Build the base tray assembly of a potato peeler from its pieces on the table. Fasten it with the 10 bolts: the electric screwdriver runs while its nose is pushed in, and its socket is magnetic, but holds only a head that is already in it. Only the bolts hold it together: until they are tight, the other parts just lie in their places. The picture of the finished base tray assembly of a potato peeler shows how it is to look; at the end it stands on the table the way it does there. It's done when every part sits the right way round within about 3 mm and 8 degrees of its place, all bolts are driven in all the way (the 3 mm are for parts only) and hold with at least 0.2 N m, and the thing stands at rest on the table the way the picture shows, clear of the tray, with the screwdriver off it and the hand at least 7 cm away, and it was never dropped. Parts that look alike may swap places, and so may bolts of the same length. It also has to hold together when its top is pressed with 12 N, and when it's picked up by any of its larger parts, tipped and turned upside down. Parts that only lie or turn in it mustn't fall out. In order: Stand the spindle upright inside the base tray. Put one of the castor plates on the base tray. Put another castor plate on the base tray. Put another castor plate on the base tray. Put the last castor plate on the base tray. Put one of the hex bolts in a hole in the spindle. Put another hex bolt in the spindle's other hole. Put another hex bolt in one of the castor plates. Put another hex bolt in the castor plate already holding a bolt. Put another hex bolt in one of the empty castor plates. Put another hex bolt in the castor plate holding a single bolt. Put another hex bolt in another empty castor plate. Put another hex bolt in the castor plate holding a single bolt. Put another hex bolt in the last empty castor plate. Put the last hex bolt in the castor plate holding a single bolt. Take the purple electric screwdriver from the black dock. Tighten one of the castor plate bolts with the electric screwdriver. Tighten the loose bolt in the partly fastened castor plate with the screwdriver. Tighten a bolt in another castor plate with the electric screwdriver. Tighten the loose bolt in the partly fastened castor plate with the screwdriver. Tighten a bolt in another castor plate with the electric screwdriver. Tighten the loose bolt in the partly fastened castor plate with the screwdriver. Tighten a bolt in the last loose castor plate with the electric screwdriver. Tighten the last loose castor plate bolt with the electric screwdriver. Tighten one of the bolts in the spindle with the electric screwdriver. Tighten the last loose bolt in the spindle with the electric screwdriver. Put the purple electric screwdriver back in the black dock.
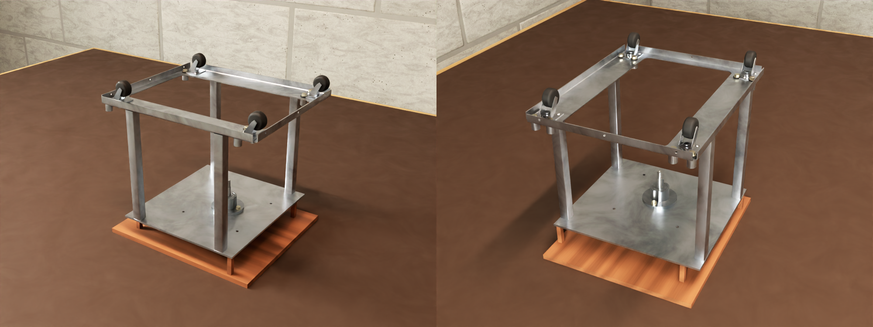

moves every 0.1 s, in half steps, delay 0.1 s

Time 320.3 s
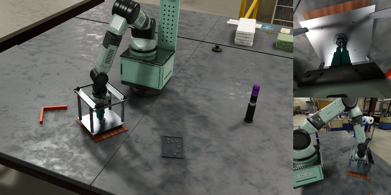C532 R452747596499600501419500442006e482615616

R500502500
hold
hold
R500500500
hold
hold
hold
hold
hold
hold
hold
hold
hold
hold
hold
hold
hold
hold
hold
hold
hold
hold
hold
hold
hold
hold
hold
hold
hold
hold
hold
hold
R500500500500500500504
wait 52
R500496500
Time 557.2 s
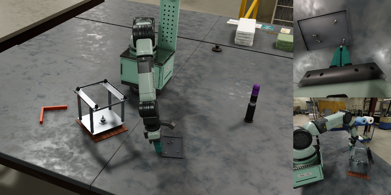C532 R525755546526597498493500400006e502639603

R500504500
hold
hold
R500500500
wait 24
R500500500500500500504
hold
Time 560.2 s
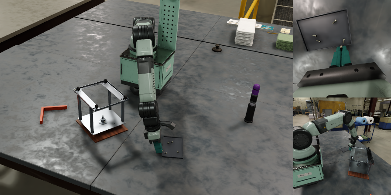C532 R525756546525597498493500400006e502639603

hold
hold
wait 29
R500498500501500504500
R500496500501500512500
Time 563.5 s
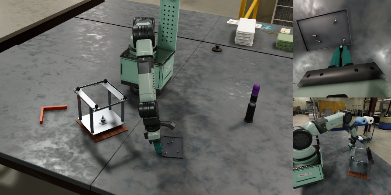C532 R525756546525597498493500400010e502639603

R500494500502500523500
R500494500503500535500
R500492500504500551500
R500492500504502561500
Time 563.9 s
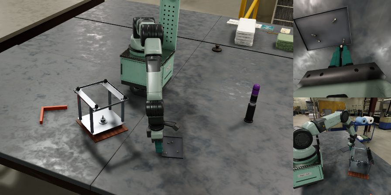C532 R525755546514599499493500400010e514638604

R503492500504500568500
R502490499504500571500
R502490499502500565500
R503492500502500555500
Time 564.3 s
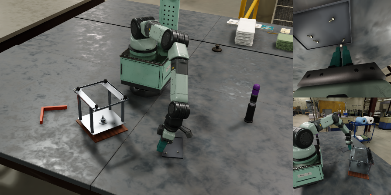C532 R525753546471596503493501400010e540648609

R503494500502500540500
R501496502501500526500
R500500500500500514500
hold
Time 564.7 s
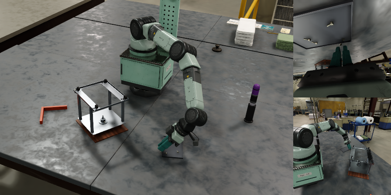C532 R525751546440580504492499400010e549663613

R500500500
hold
hold
hold
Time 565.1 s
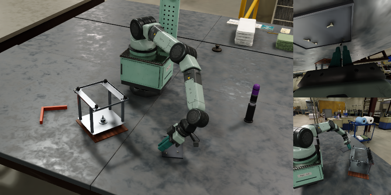C532 R525751546436577504493499400010e549664613

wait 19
R500502500
R500504500
R501506502502500499500
R503506500
hold
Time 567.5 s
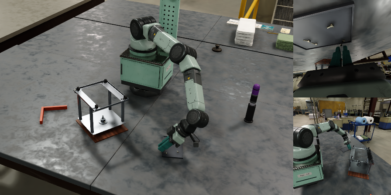C532 R525752546437577504493499400010e549665613

R500504500
hold
hold
R500502500
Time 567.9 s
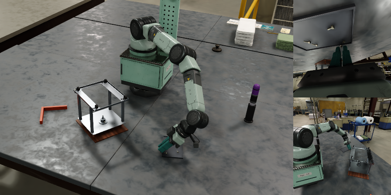C532 R526753546437577505493500400010e549666613

hold
R500502500500500500497
hold
hold
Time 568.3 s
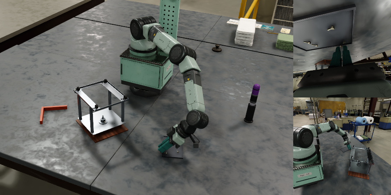C532 R526753546437577505493500400010e549666613

hold
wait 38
R500494500
R500486500499500498500
R495470506500500493500
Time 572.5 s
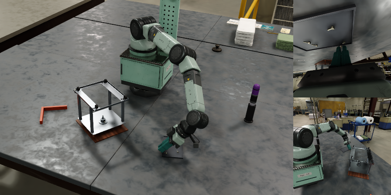C532 R525753546437577505493500400006e549666613

R486456515500500483500
R475442527497500472500
R465434537497500465500
R460428544497500458500
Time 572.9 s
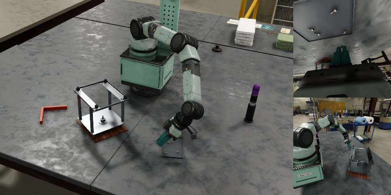C532 R523744549446584504493500400006e549648614

R455422547496502454500
R454424550497504455500
R452422549499508457500
R452422549498514462500
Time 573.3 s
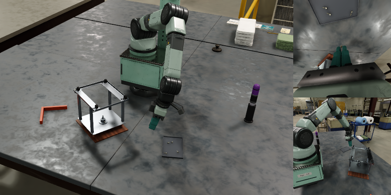C532 R514729559475597501492499400006e532616618

R452422549496520471500
R448418552498524480500
R450422553501528487500
R446428558501530494500
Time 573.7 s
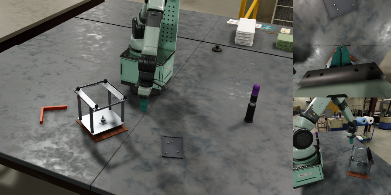C532 R504712570497600499479499402006e514597628

R441436562502532499500
R436446568502536499500
R434460569502538499500
R428468574501540502500
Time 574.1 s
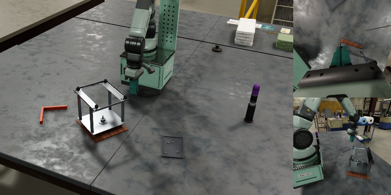C532 R492698583500600500457500410006e508585642

R427474577501540502500
R424478579501540502500
R425480578502538499500
R425478578502532499500
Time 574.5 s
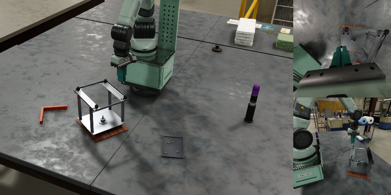C532 R476692599500600500432500426006e503579653

R427480577501526502500
R429482576501516502500
R429488573501508502500
R441508559
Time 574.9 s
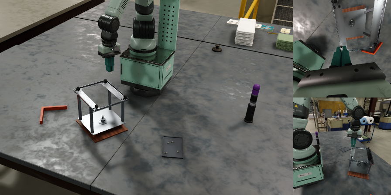C532 R461688615500600500420500441006e498575664

R457532546
R474556529
R487568512
R495566503500502500500
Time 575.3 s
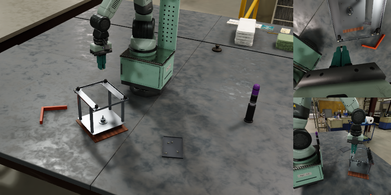C532 R452692625500600500419500442006e494576662

R498556501
R500538500500500500500
R500522500
R500508500
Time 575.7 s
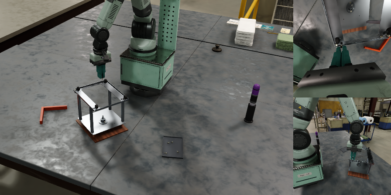C532 R451706626500600500418500442006e489580652

hold
R500500500
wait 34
R500504500
R500508500502500499500
